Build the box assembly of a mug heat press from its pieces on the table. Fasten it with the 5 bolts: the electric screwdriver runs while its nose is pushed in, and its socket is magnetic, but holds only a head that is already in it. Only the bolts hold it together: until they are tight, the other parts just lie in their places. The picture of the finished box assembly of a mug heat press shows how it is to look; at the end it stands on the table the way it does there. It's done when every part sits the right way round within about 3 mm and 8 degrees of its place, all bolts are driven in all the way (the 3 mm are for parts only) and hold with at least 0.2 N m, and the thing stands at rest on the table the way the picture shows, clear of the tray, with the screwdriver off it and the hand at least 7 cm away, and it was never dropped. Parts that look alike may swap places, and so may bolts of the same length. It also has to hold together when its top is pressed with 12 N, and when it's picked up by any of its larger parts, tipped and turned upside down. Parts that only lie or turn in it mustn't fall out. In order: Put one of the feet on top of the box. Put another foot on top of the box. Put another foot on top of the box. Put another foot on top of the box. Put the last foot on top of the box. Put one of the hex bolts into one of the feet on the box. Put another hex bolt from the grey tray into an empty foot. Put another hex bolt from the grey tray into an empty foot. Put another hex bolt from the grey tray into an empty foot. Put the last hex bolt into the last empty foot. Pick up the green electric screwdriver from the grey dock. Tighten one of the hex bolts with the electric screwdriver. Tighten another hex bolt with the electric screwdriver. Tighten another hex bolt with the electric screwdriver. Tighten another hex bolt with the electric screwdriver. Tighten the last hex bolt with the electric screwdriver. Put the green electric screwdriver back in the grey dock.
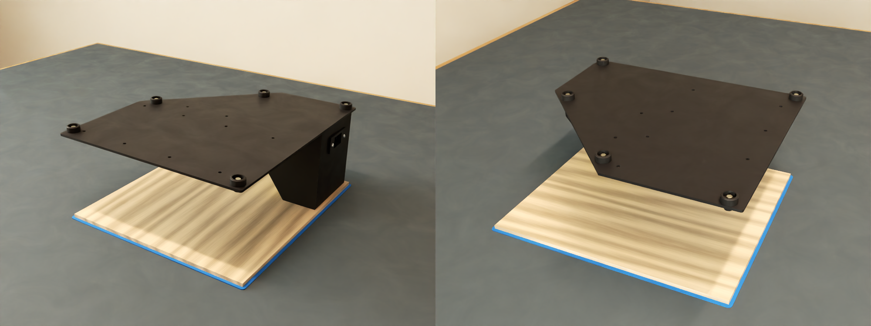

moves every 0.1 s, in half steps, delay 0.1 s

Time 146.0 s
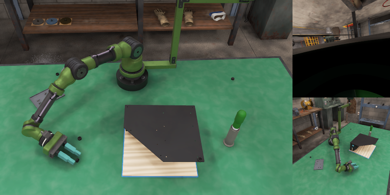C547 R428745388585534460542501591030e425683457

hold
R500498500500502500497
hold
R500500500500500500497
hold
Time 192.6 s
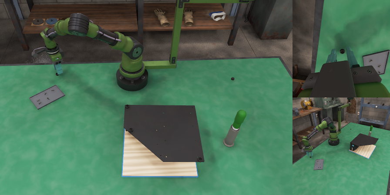C547 R379745521500600500556500417035e430646479

R500500500
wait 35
R500502500
R498506499
R500512497
R501518496e493514490
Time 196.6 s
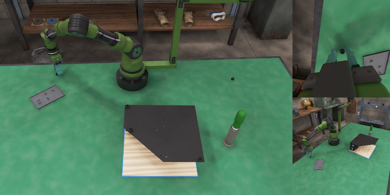C547 R379746521500600500557500418035e429646479

R501518496
R502514497e493516485
R501510498
hold
hold
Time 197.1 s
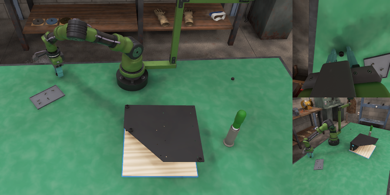C547 R379750520500600500556500417035e428650476

R500500500500500500466
hold
hold
hold
hold
hold
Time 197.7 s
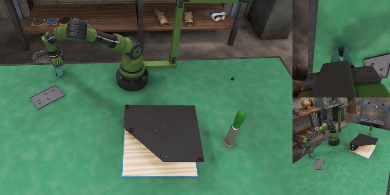C547 R379750520500600500556500417017e428650476

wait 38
R500498500
R502494497500498500500
R507488490500494500500
R514482478500486500500
R522476462500476500500
R532470442500464500500
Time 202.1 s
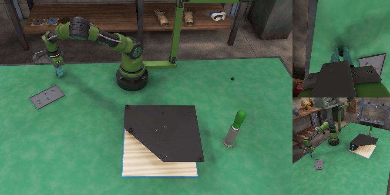C547 R381747516500600500563500422017e431647475

R541466426500454500500
R549468415500448497500
R552474410500444497500
R552478410500442500500
R551478411500442500500
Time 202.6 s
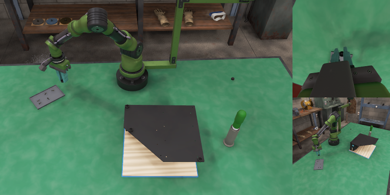C547 R394739495500600500591500459017e450636472

R551476408498444499500
R552474407500444497500
R549474407501444498500
R547474411500444500500
R552476414498444499500
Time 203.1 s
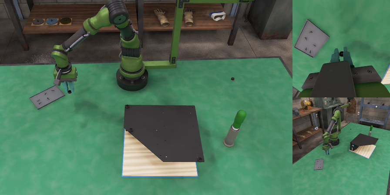C547 R408732470500600501599500512017e468628475

R559480414498444499500
R565482416498444499500
R568480419500442500500
R568476419500442500500
R567474417500444500500
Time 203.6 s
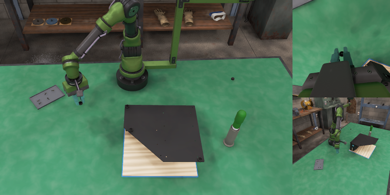C547 R425726447499600500579500562017e478624481

R567474420500444497500
R569476421500444497500
R572482424500446500500
R575484426500446500500
R576480429500444500500
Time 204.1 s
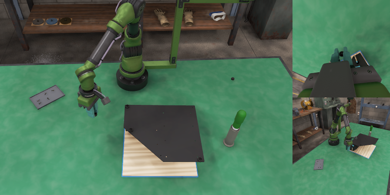C547 R444720425500600500537500593017e483625481

R576476432498444499500
R575474433498446499500
R576476432500446500500
R581480432500446500500
R585486433498446499500
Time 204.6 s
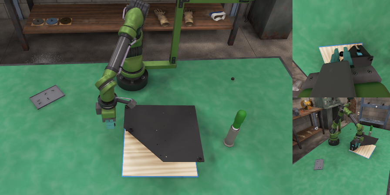C547 R465713407500600500485500599017e488627476

R588492435498446499500
R590498439500446500500
R590502439500446500500
R588504440500446500500
R588506440498446499500
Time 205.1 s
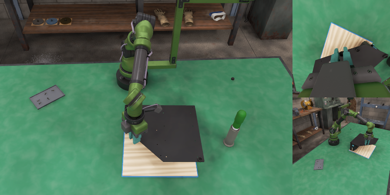C547 R489712389500600500438499578017e494635466

R585506443498450499500
R571504452498458499500
R554502462498466499500
R537502472500476500500
R523502482500484500500
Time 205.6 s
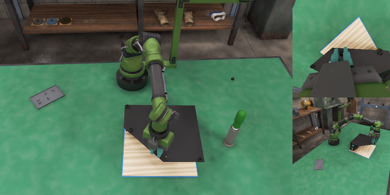C547 R508713377500600500412500548017e499647454

R509500491
hold
hold
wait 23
R502502501
R502508501
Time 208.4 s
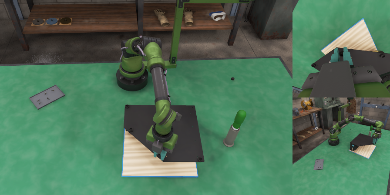C547 R510713375500600500410500543017e500650452

R503516502
R502524504
R501522506
R500514503
R500508500
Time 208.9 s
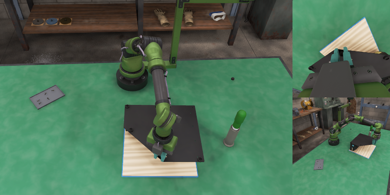C547 R511718376500600500410500543017e500650452

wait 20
R500500500500500500515
R500500500500500500512
hold
hold
hold
hold
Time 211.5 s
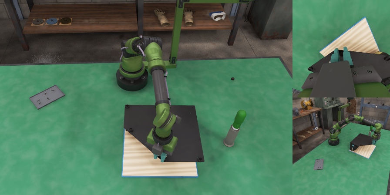C547 R511719376500600500410500543017e500650452

hold
hold
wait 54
R500496500
R502488501500500500506
R505478506501500498500
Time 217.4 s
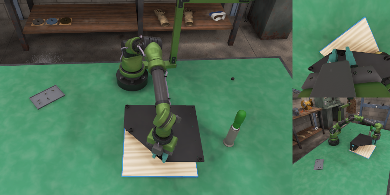C547 R511718376500600500410500543029e500650452

R514470515504500498500
R527472531507500497500
R538476550511498495500
R553486567515498493500
R562496581519500491500
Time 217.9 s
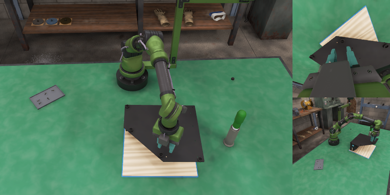C547 R518711385503600506410500543035e501646456

R569502589519500491500
R571502590519500491500
R569502589521500491500e518480533
R568500588521500491500
R568498588520500490500
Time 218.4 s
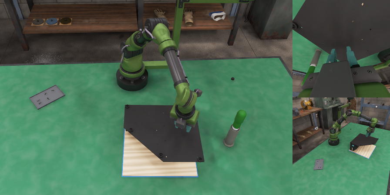C547 R536711409511596524410500543035e505638466

R568498591520500490500
R567502592520500492500
R564506593520500492500
R565510591520500490500
R568514588520500490500
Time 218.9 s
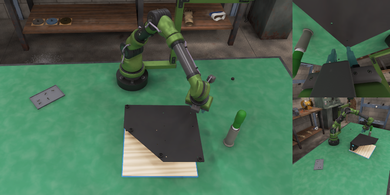C547 R554712434519589541410500543035e508634474

R570520587519500491500
R569526589519500491500
R564528585519500491500
R562532581519500491500
R563534580519500491500
